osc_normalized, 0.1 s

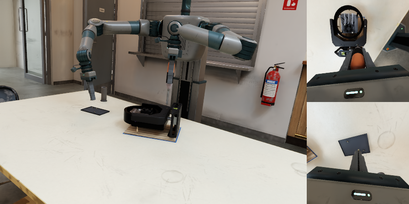R 632 -247 76, -13 19 -97, -24 -96 -15, 2. L 544 241 262, 0 -2 -100, -83 -55 1, 35. Base. Camera 1597 917 475, -78 -57 -26, -60 79 8

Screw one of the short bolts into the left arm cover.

[0.002, 0.007, 0.055, 0.054, -0.053, 0.182, 1.00, 0.029, -0.094, 0.041, -0.046, 0.006, -0.002, 0.60, 0.000, 0.000, 0.000]
